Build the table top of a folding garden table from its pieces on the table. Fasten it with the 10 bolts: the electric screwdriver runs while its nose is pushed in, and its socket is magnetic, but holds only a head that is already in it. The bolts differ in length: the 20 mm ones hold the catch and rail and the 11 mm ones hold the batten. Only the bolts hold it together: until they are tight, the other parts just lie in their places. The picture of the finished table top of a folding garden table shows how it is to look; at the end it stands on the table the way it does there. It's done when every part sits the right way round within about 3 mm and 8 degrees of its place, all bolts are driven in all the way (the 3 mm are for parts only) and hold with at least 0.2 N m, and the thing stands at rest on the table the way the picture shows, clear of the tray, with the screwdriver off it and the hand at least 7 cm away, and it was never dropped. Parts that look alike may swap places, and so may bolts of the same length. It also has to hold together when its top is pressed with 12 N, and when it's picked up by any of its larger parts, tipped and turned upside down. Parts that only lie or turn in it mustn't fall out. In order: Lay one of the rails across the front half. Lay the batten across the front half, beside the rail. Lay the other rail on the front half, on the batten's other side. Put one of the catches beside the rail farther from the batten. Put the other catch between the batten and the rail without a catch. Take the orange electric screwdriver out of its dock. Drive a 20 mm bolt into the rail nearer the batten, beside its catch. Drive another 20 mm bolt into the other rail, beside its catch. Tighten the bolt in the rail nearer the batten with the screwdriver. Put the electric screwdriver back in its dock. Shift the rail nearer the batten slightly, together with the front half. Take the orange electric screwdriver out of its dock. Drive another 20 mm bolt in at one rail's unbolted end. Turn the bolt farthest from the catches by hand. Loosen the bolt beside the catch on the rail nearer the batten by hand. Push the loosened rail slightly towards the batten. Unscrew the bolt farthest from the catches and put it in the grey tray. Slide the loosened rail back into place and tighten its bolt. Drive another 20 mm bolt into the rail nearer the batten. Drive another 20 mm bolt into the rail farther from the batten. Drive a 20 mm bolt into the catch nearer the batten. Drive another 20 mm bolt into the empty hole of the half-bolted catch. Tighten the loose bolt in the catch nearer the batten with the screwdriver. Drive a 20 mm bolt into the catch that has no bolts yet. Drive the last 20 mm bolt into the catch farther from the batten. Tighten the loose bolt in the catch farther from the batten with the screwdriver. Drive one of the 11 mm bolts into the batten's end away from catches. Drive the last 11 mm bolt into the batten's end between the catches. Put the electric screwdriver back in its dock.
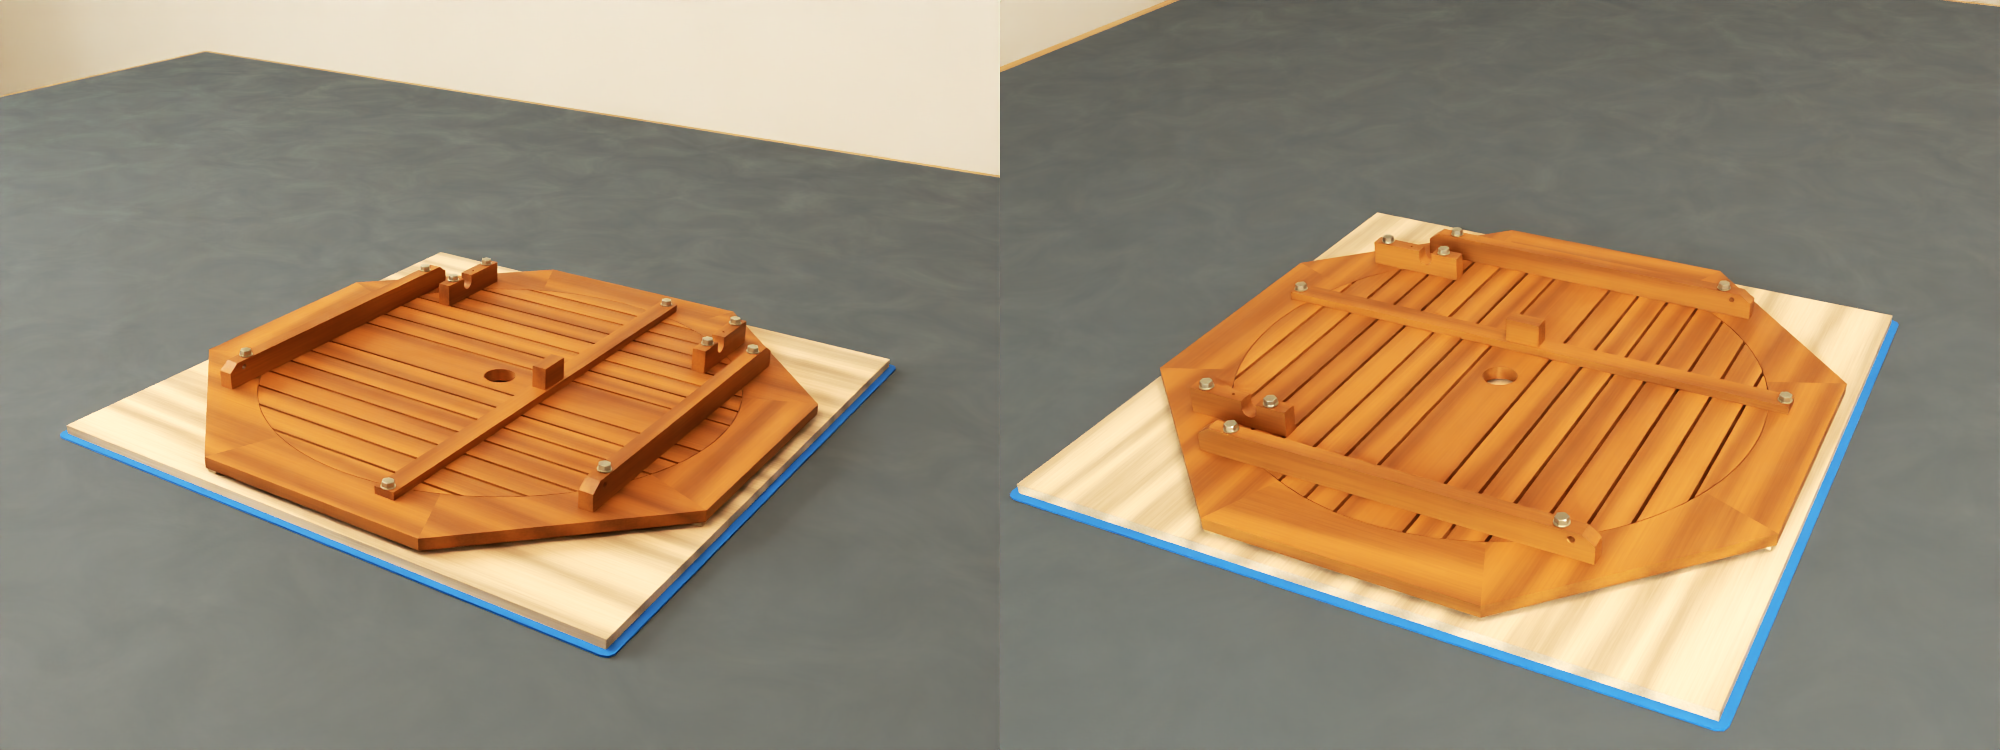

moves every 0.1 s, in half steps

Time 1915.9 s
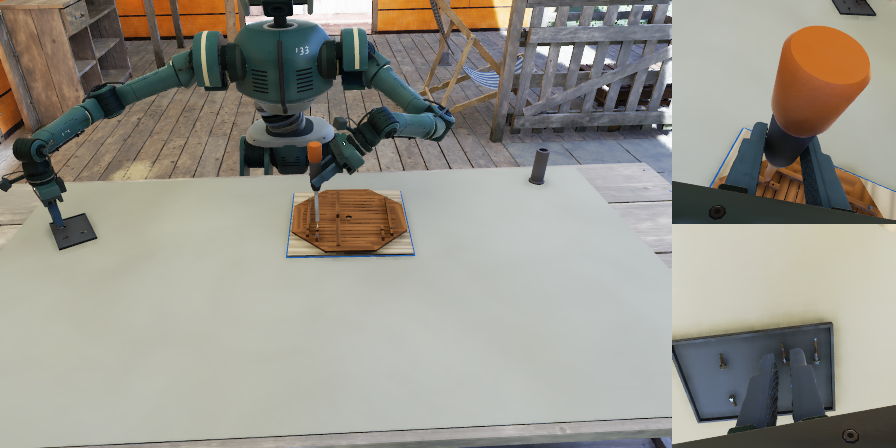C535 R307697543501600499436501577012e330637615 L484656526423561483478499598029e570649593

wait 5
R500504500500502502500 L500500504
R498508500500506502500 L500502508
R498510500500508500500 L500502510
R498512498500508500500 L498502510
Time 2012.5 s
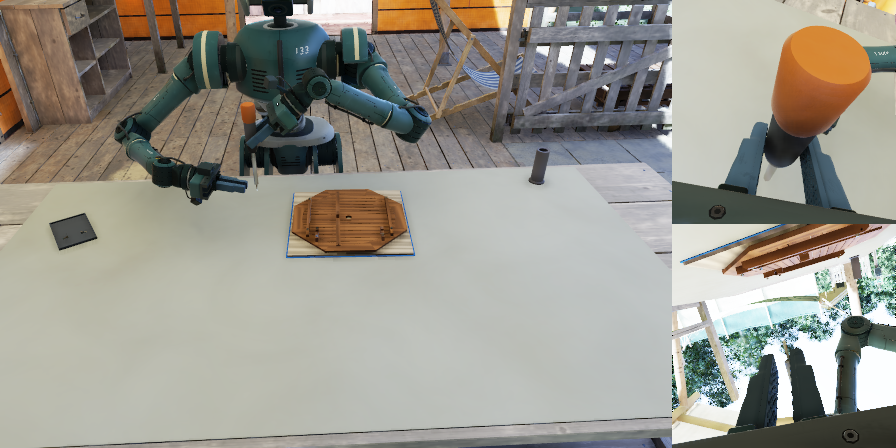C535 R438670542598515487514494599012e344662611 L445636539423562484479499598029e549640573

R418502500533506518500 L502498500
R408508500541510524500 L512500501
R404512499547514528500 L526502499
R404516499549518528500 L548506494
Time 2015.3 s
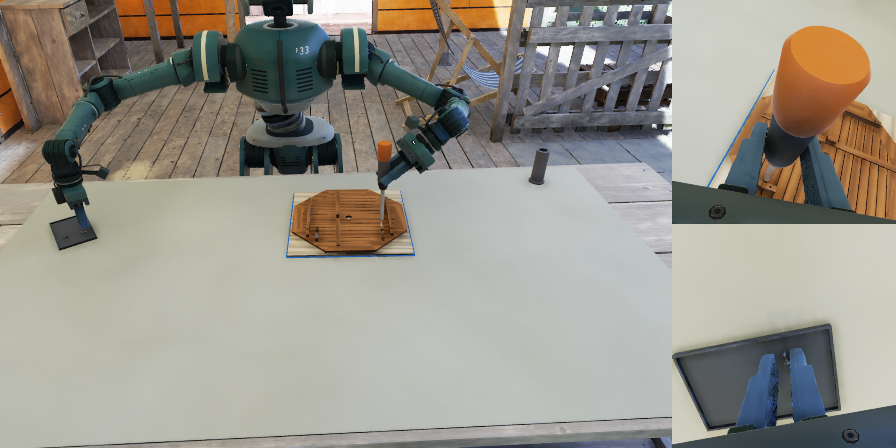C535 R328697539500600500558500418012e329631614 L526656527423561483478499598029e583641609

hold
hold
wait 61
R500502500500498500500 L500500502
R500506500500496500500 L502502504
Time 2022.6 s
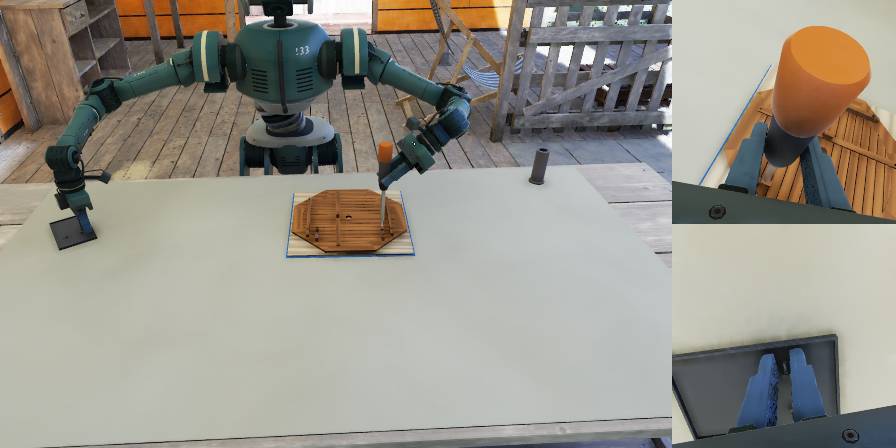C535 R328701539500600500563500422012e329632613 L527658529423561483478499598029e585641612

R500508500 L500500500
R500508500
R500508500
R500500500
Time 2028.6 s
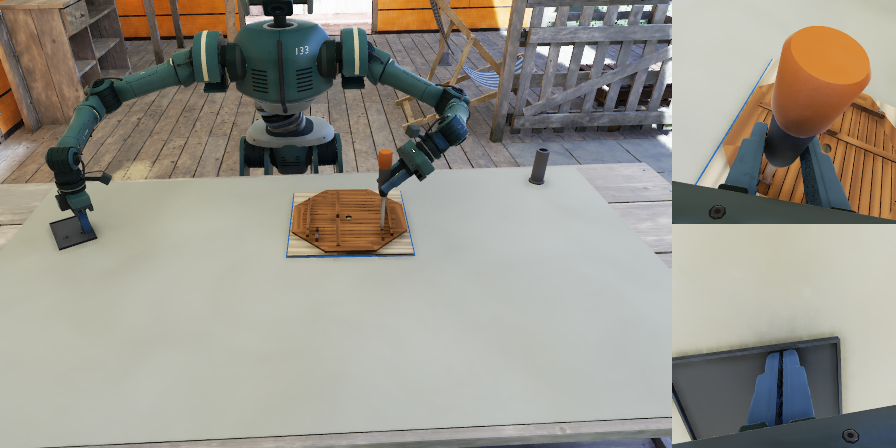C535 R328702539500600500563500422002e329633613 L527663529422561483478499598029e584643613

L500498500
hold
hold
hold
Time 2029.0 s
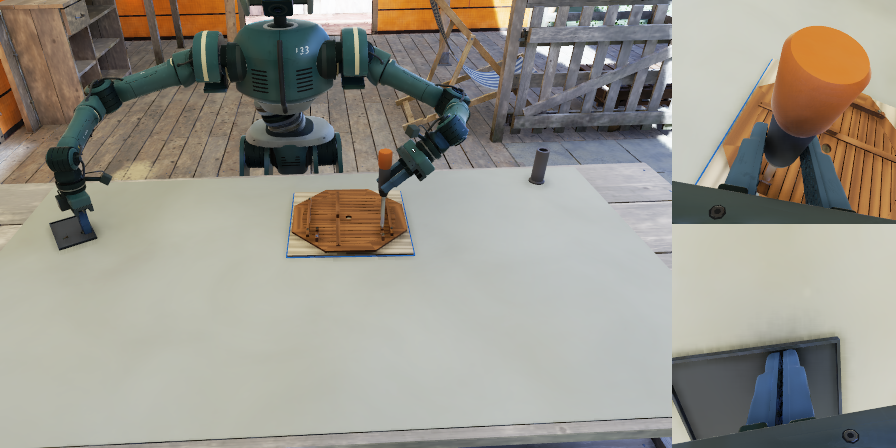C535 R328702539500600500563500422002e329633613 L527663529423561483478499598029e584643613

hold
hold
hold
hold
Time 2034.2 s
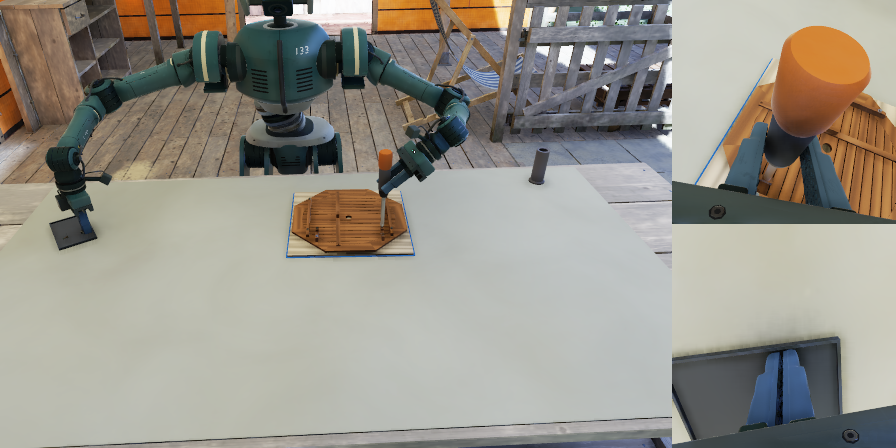C535 R328702539500600500563500422002e329633613 L527664529422561483478499598029e584643613

hold
L500510500
hold
hold
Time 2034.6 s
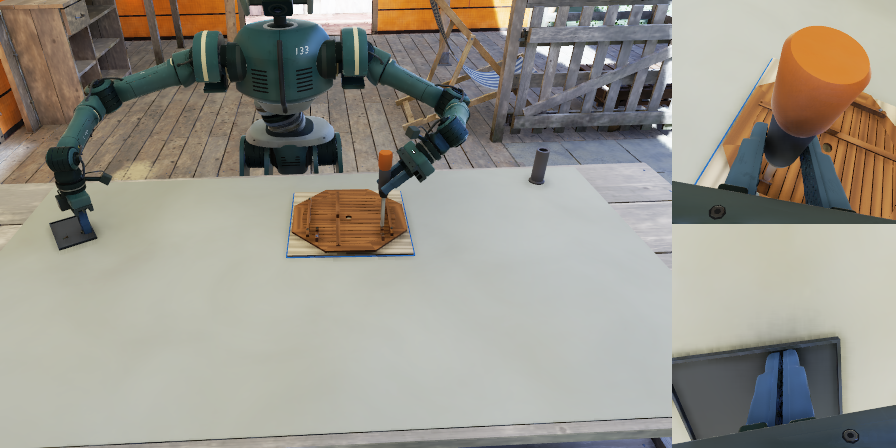C535 R328702539500600500563500422002e329633613 L527664530422561483478499598029e584643613

hold
L498510500
hold
hold
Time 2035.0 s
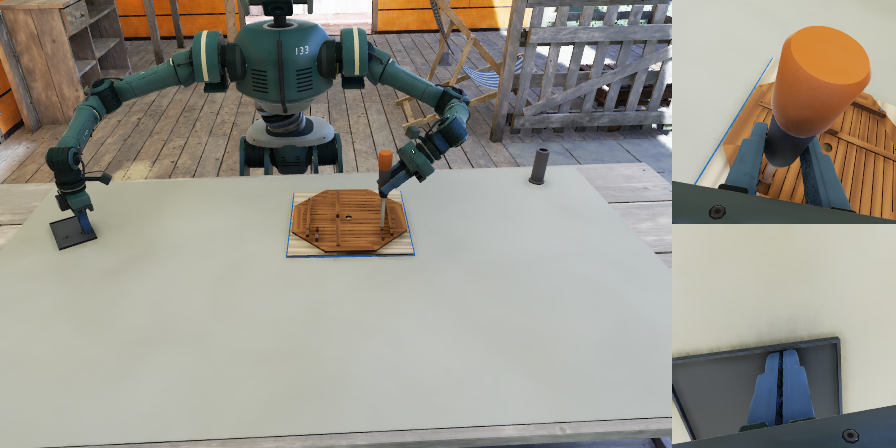C535 R328702539500600500563500422002e329633613 L527664530422561483478499598029e584643613

L500510500
hold
hold
L498512500
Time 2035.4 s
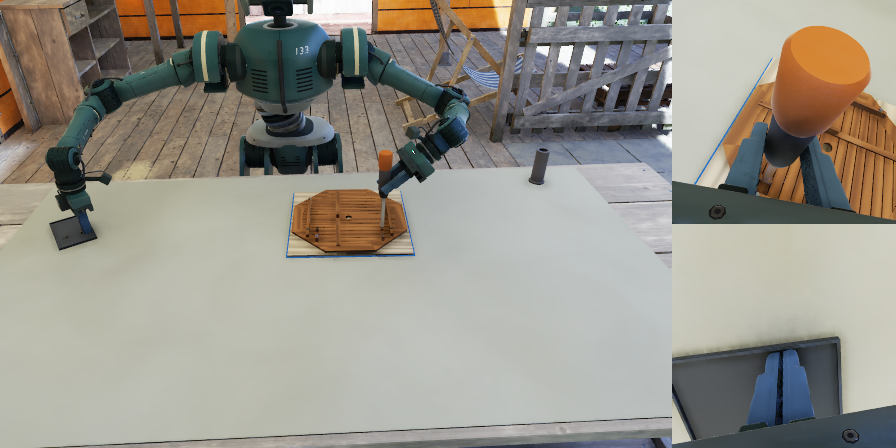C535 R328702539500600500563500422002e329633613 L527664530422561483478499598029e584643613

hold
hold
hold
hold
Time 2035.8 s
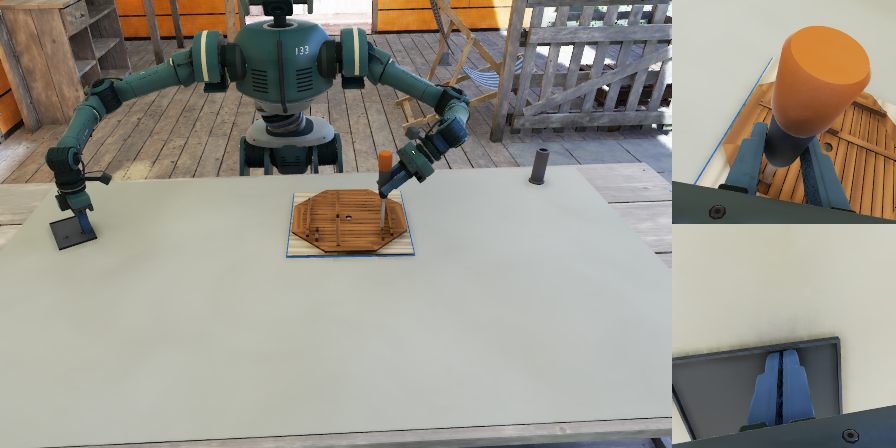C535 R328702539500600500563500422002e329633613 L527664530422561483478499598029e584643613

hold
hold
hold
hold
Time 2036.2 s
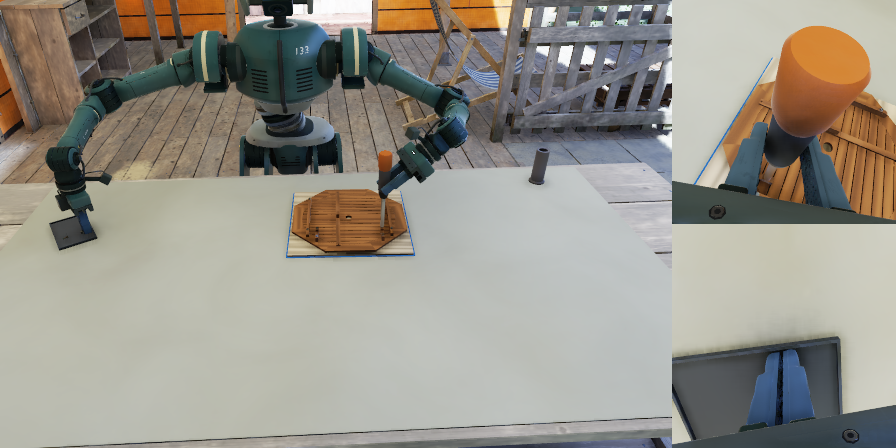C535 R328702539500600500563500422002e329633613 L527664530423561483478499598029e584643613

L500512500
hold
hold
hold
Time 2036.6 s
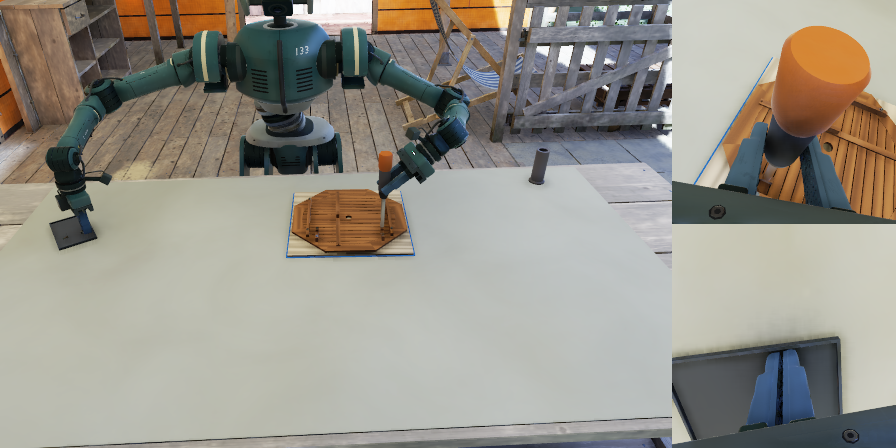C535 R328702539500600500563500422002e329633613 L527665530422561483478499598029e584643613

hold
hold
hold
hold
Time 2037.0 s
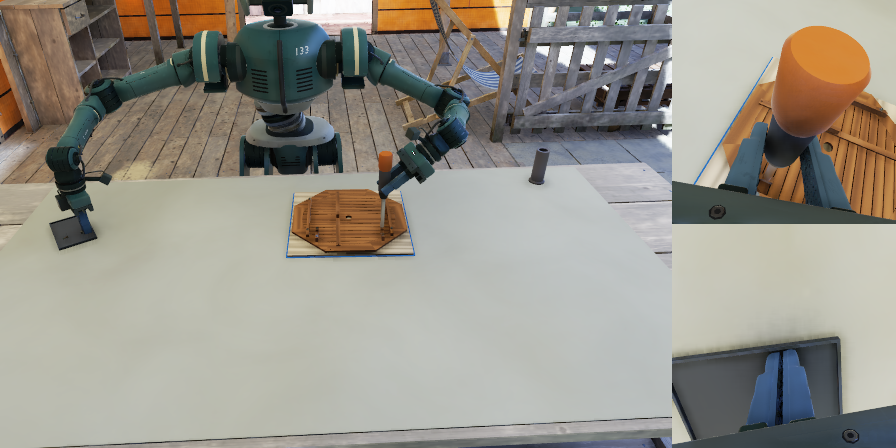C535 R328702539500600500563500422002e329633613 L527665530422561483478499598029e584643613

L498512500
hold
hold
hold
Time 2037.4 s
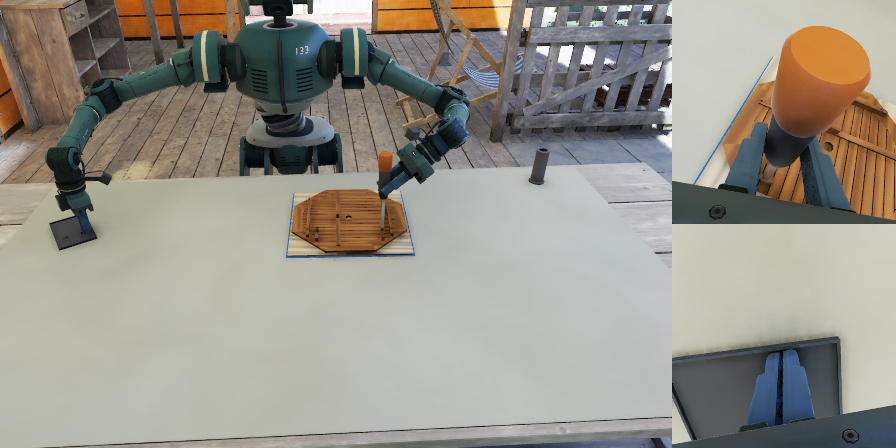C535 R328702539500600500563500422002e329633613 L527665529422561483478499598029e584643613

hold
hold
hold
hold
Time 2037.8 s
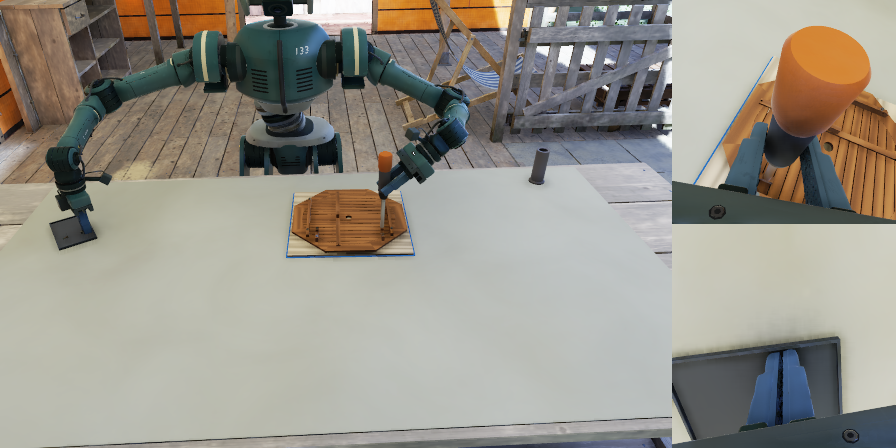C535 R328702539500600500563500422002e329633613 L527665529422561483478499598029e584643613

hold
L500512500
hold
hold
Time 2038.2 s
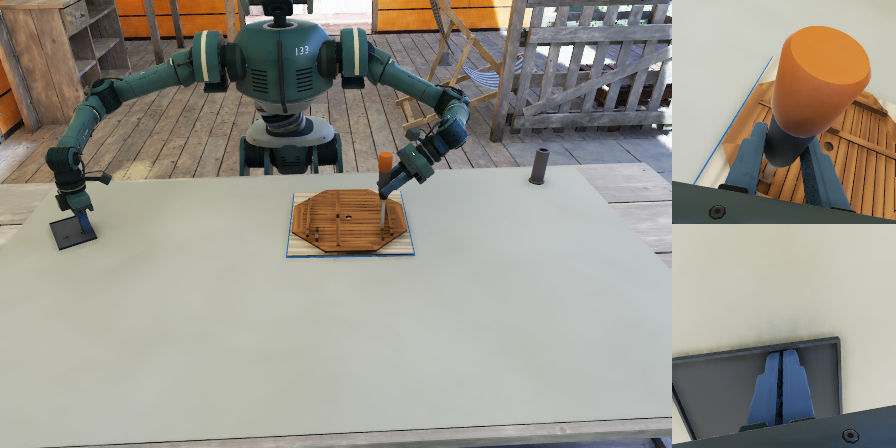C535 R328702539500600500563500422002e329633613 L527665529422561483478499598029e584643613

hold
hold
hold
hold
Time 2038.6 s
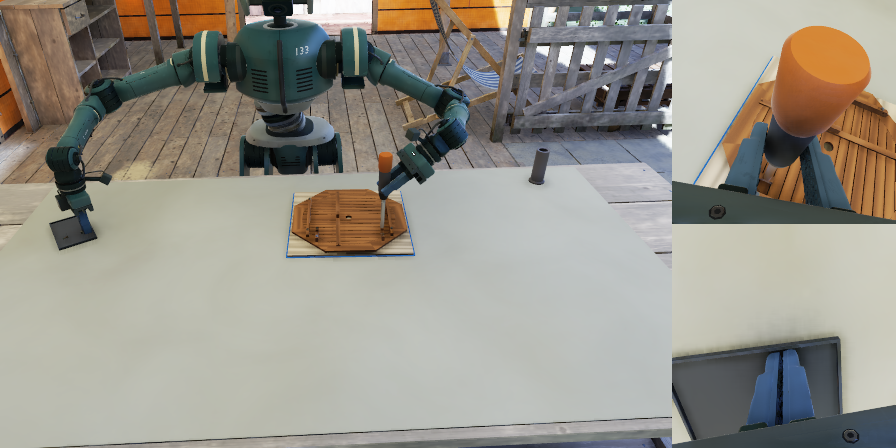C535 R328702539500600500563500422002e329633613 L527665529422561483478499598029e584643613

L498512500
hold
hold
hold
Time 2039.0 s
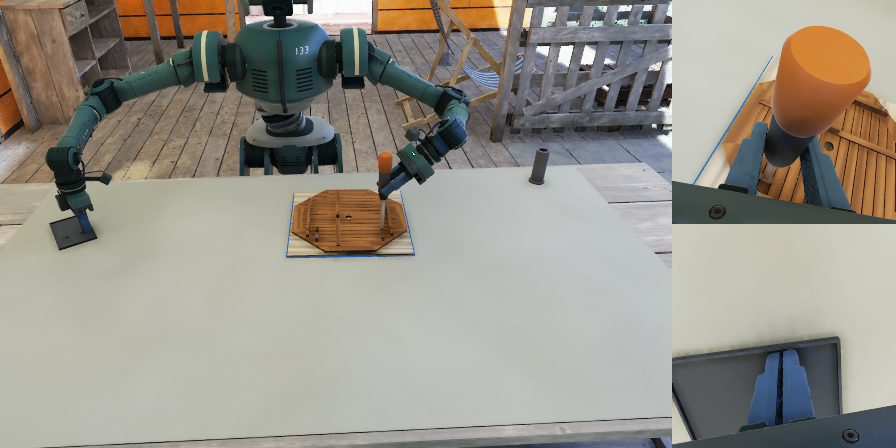C535 R328702539500600500563500422002e329633613 L527665529422561483478499598029e584643613

hold
hold
hold
hold
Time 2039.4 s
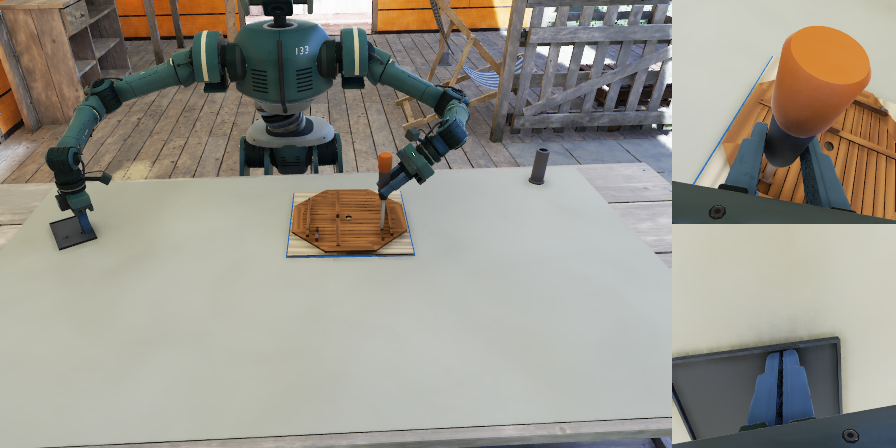C535 R328702539500600500563500422002e329633613 L527665529422561483478499598029e584643613

hold
L500512500
hold
hold
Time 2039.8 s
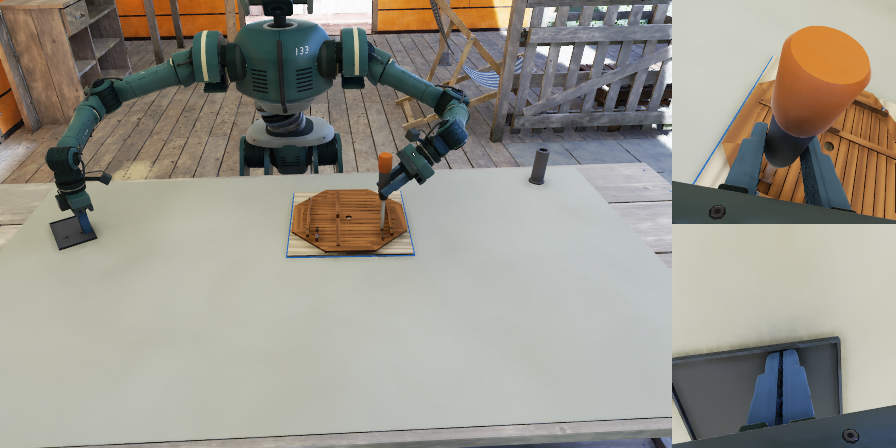C535 R328702539500600500563500422002e329633613 L527666529422561483478499598029e584644613

hold
hold
hold
hold
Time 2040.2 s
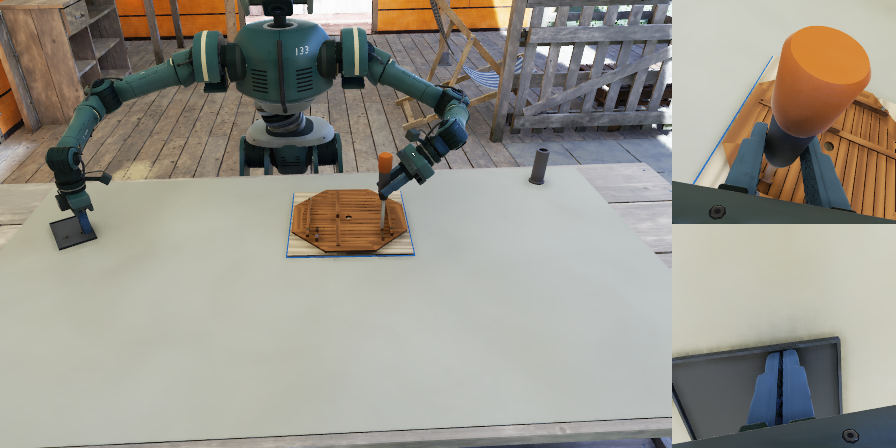C535 R328702539500600500563500422002e329633613 L527666529422561483478499598029e584644613

Le490522500
hold
hold
hold
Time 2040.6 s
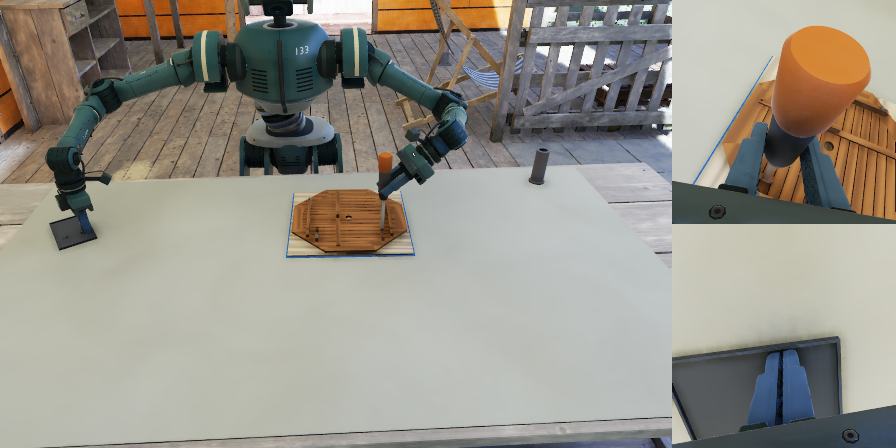C535 R328702539500600500563500422002e329633613 L527666529422561483478499598029e583646613

hold
hold
hold
hold
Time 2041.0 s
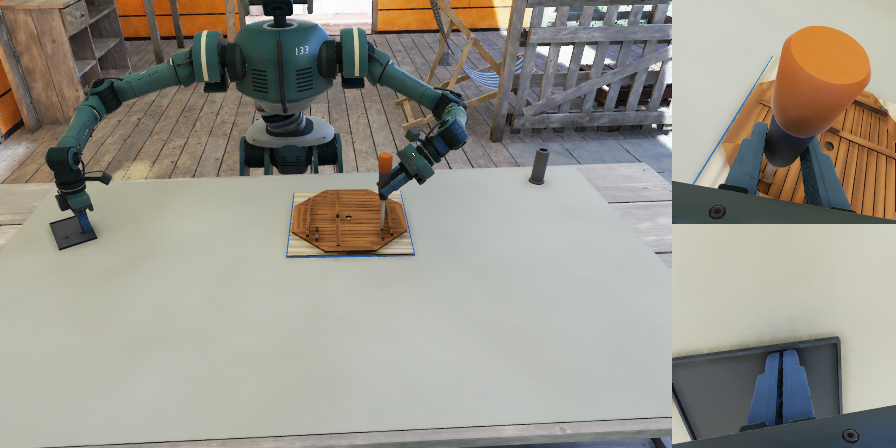C535 R328702539500600500563500422002e329633613 L527666529422561483478499598029e583646613

hold
hold
hold
hold
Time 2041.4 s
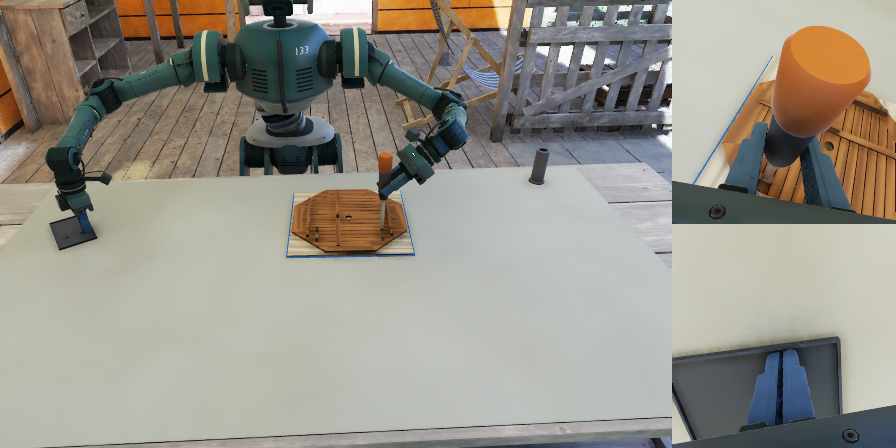C535 R328702539500600500563500422002e329633613 L527666529422561483478499598029e583646613

L498510500
L498506500
L498502500
L500496500
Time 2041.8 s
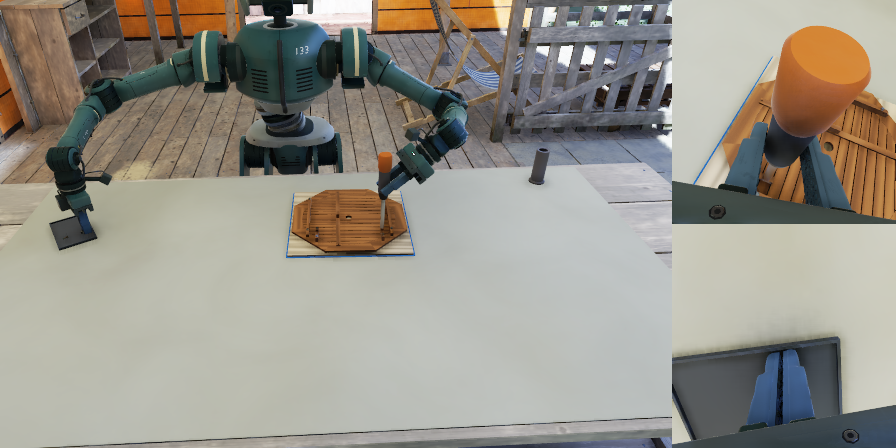C535 R328702539500600500563500422002e329633613 L527665529423561483478499598029e583646613

L500488500
L500482494
L501474488
L499482480
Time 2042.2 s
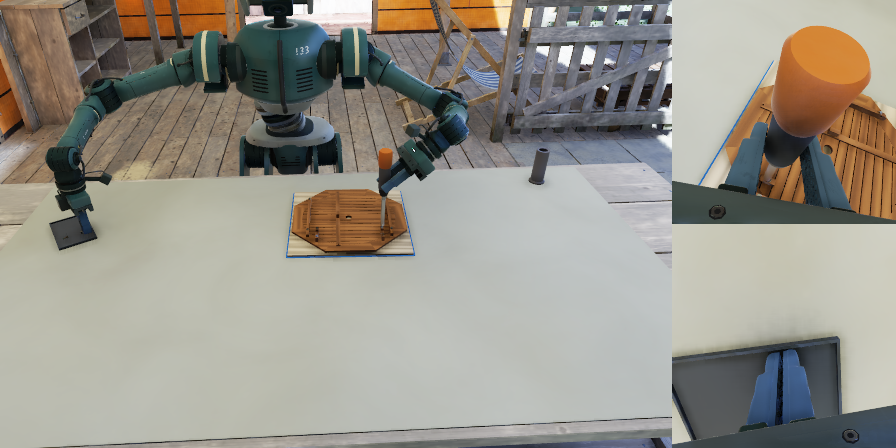C535 R328702539500600500563500422002e329633613 L527662528423561483478499598029e583645611

L499490470
L500496468
L501500472
L501502482
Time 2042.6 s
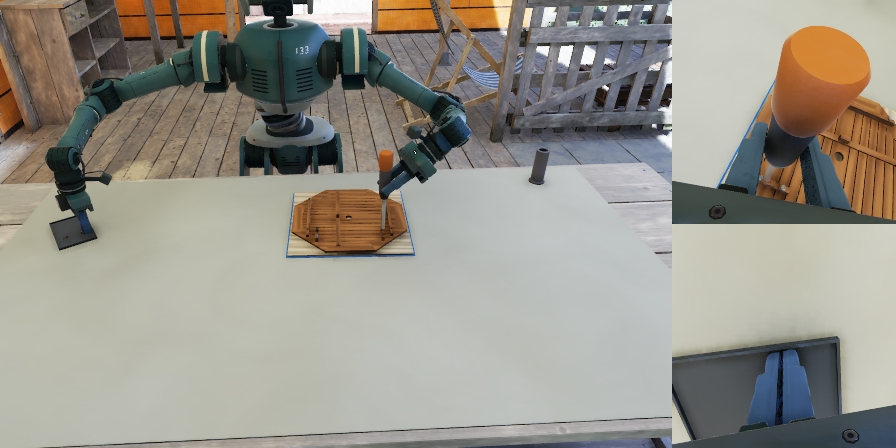C535 R328702539500600500563500422002e329633613 L527661522423561483478499598029e579646605

L500504490
hold
hold
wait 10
L500500500
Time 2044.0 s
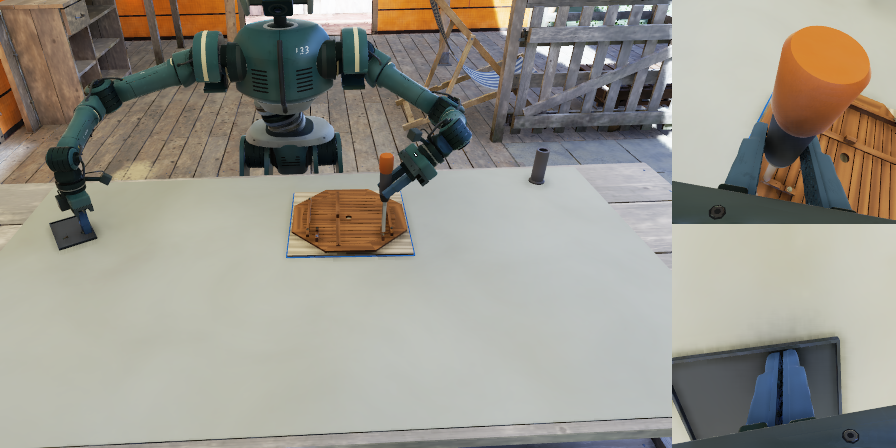C535 R328702539500600500563500422002e329633613 L527661521423561483478499598029e579646604

L500504500
L500508500
L500510500
L500510500
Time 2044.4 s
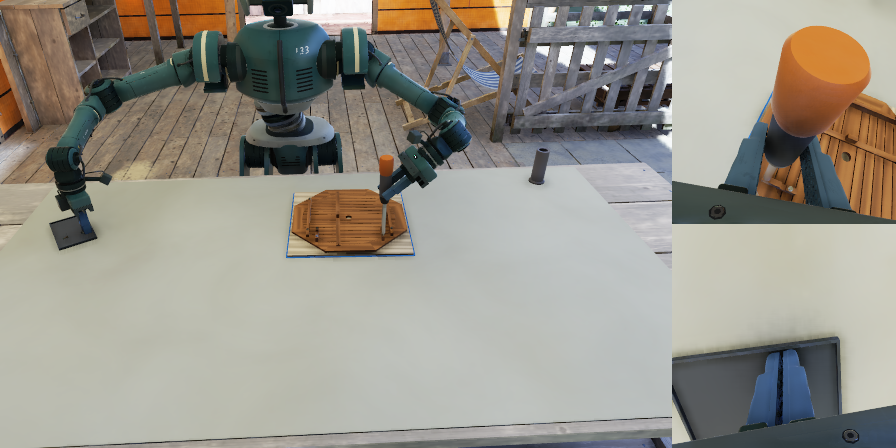C535 R328702539500600500563500422002e329633613 L527663520423561483478499598029e579646604

L500510502
L500512502
L500514500
hold
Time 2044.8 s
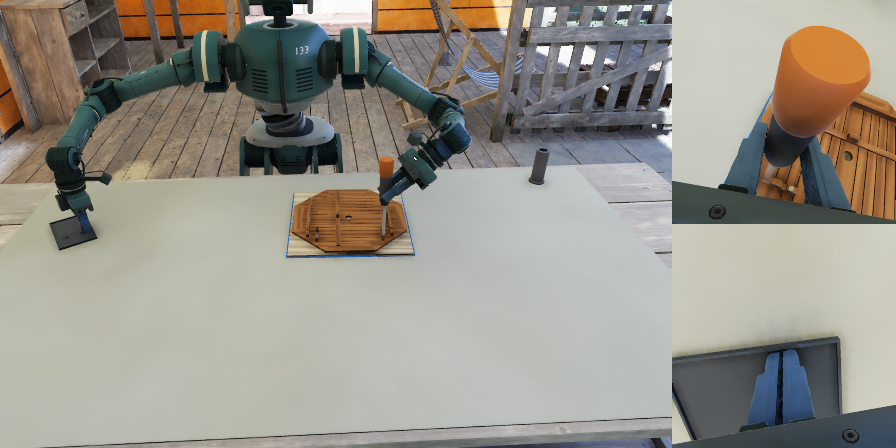C535 R328702539500600500563500422002e329633613 L527664521422561483478499598029e578647604

hold
hold
hold
L500512498
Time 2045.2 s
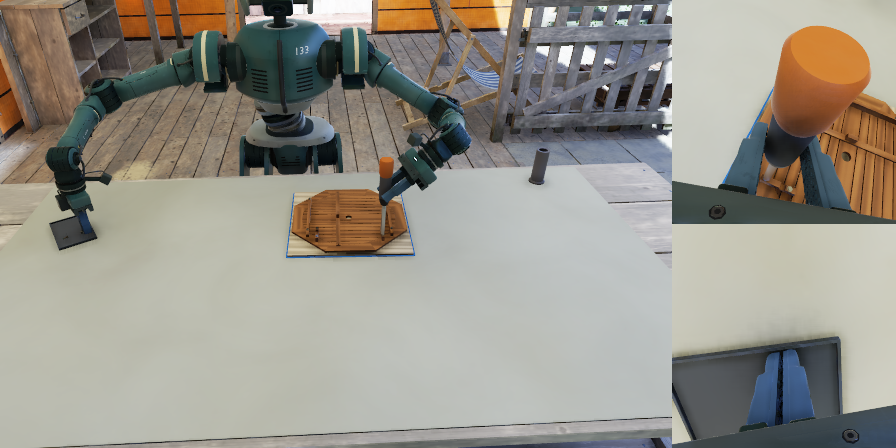C535 R328702539500600500563500422002e329633613 L527664521422560484478499598029e578647604

hold
hold
hold
hold
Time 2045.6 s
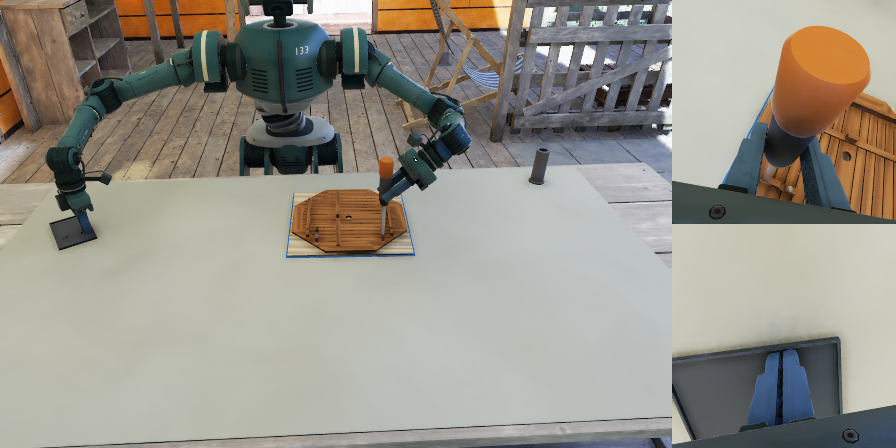C535 R328702539500600500563500422002e329633613 L527664521422560484478498598029e578647604

hold
hold
hold
L502512498
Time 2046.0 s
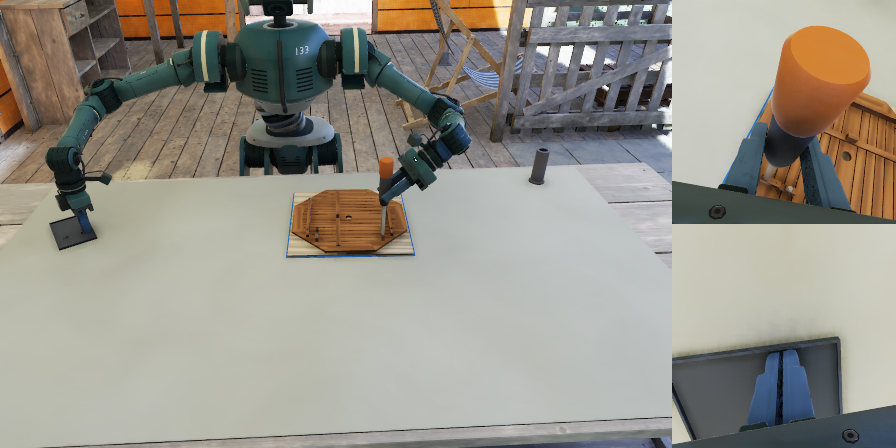C535 R328702539500600500563500422002e329633613 L527664521422561484478499598029e578647604

hold
hold
hold
hold
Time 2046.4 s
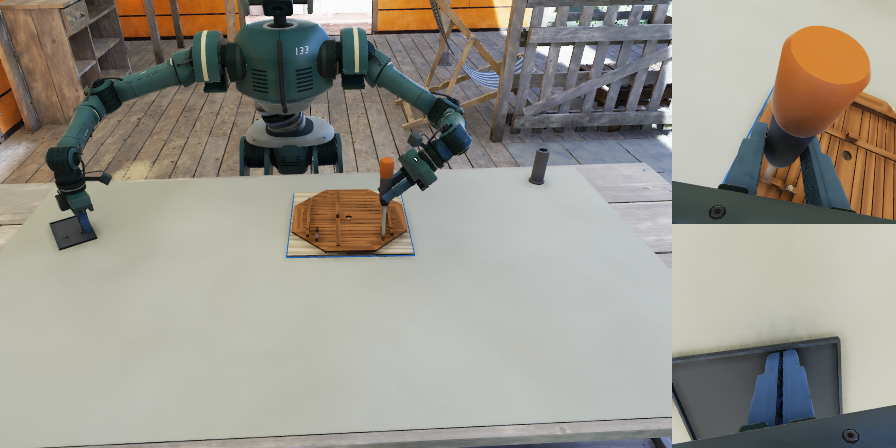C535 R328702539500600500563500422002e329633613 L527665521422561483478499598029e578647604

L498512500
hold
hold
hold
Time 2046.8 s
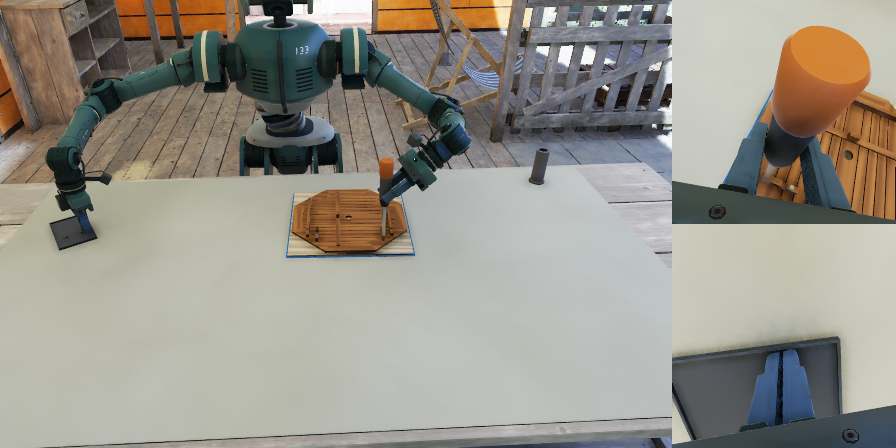C535 R328702539500600500563500422002e329633613 L527665521423561483478499598029e578647605

hold
L498512500
hold
hold
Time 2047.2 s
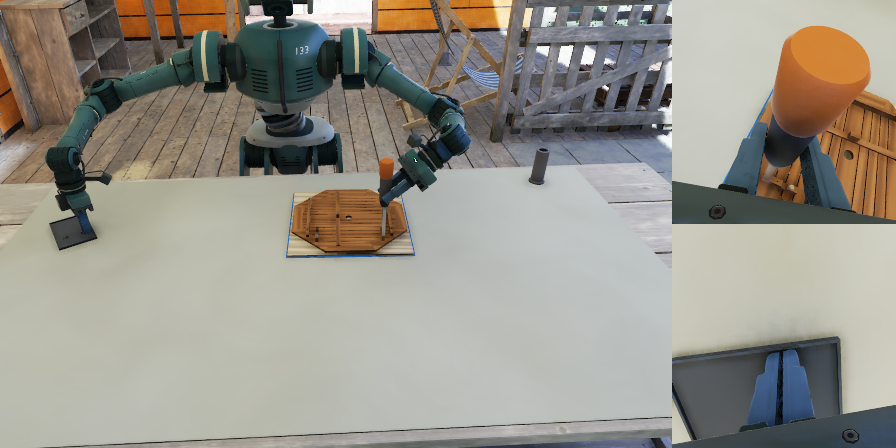C535 R328702539500600500563500422002e329633613 L527665521423561483478499598029e578647605

hold
hold
hold
L500510500
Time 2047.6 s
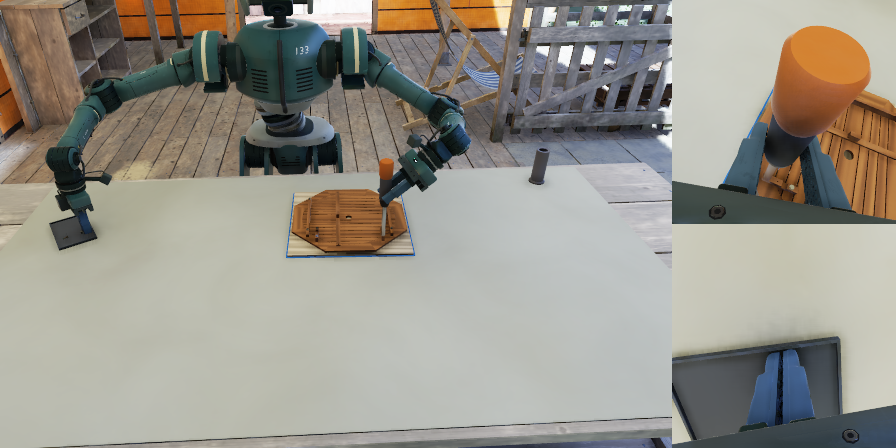C535 R328702539500600500563500422002e329633613 L527665521423561483478499598029e578647605

hold
hold
hold
hold
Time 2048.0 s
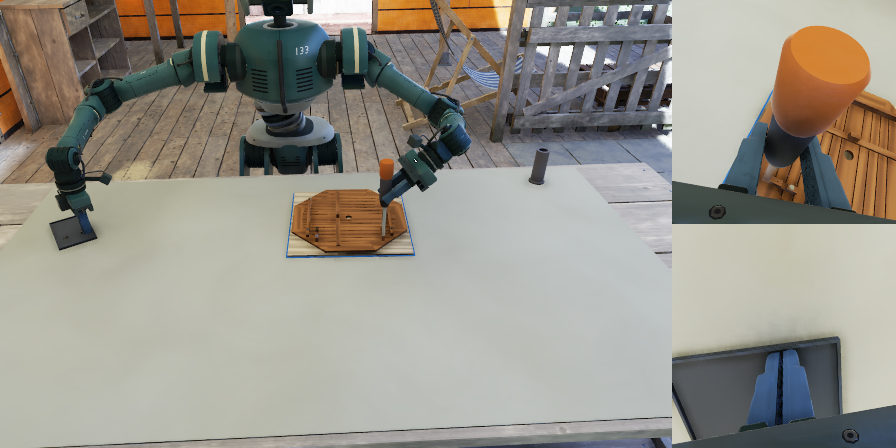C535 R328702539500600500563500422002e329633613 L527665521422561483477499597029e578647605

L498510500
hold
hold
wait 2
L500512500
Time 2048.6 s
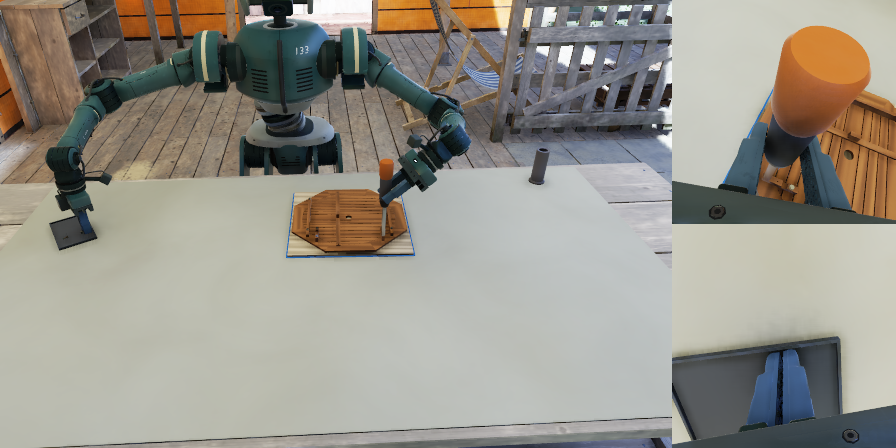C535 R328702539500600500563500422002e329633613 L527665521422561483478499598029e578647605

hold
hold
hold
hold
hold
hold
hold
hold
L498512500
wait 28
R500496500 L498506500
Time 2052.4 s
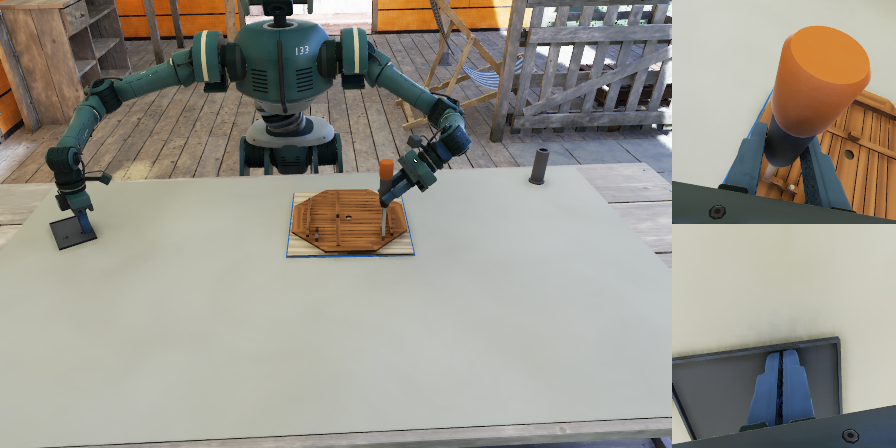C535 R328702539500600500563500422002e329633613 L527666521422561483478499598029e578647605

R500488500 L498498498
R504476500498496498500 L496484500
R512464503498488494500 L494468502
R526458503494476490500 L482446505
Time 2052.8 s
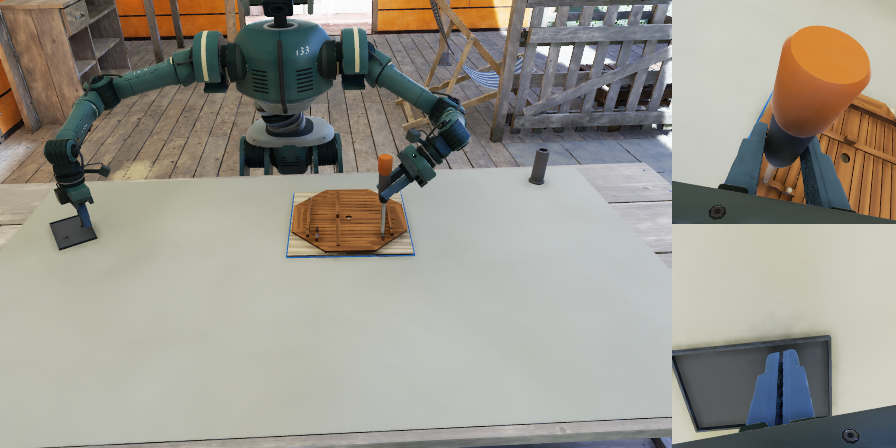C535 R330696539503600499568497426002e328630615 L526661521423561483478499598029e579646604

R540456504491464484500 L467442510
R556464503489454479500 L449450512
R566472503485450477500 L433458513
R572478503483448475500 L421466516
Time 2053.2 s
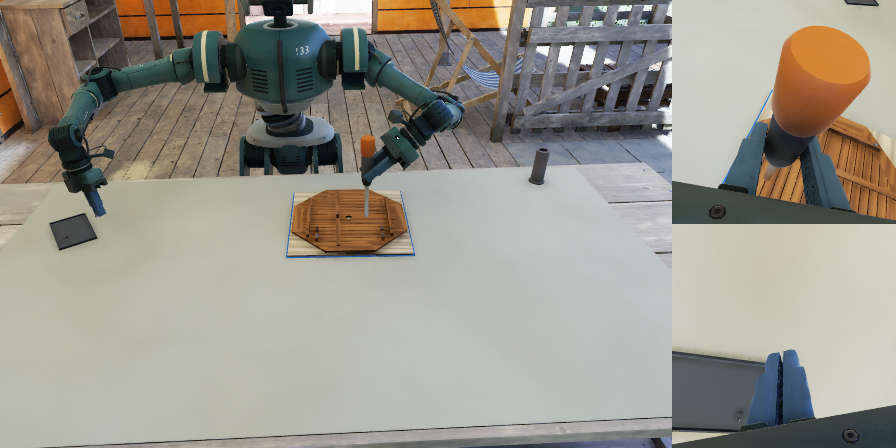C535 R343688540519598493587480455002e327626618 L513651523423561483478499598029e578644602

R576478506481448475500 L415472520
R578480506479448477500 L413478522
R580482504475450475500 L415482520
R584484502473450475500 L413482520
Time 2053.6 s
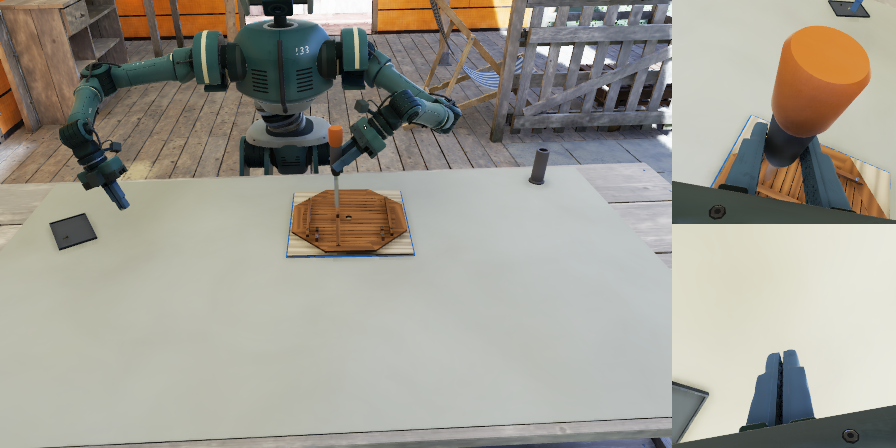C535 R360684541540591489591459496002e326623621 L495646528423561483478499598029e575645597

R588484504471450475500 L413482522
R592484506469452475500 L413484522
R592484508467454474500 L415484522
R592486508463454474500 L415482520
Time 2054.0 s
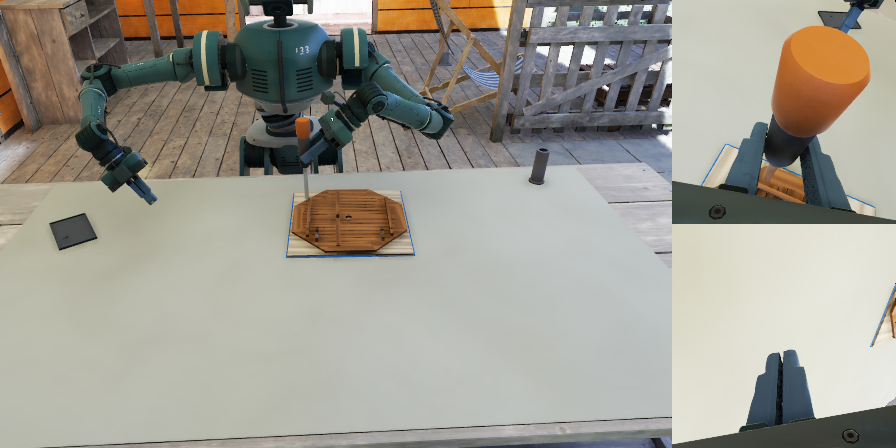C535 R380680543561578487576447538002e326624621 L475643533423561483478499598029e568645589

R594486506461456472500 L417484518
R598484507461460472500 L415482518
R600484507459464474500 L413480518
R600484509455466474500 L417480518
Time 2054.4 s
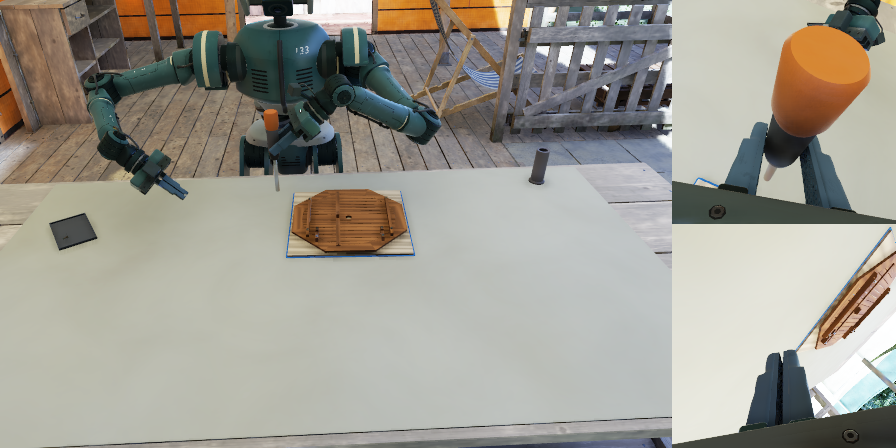C535 R402677545579560487549452573002e327630619 L456639537423562484478499598029e557645580

R602482509455468472500 L425482516
R602482509455472472500 L441486515
R602486507453476474500 L461490510
R600490505453480476500 L480494507
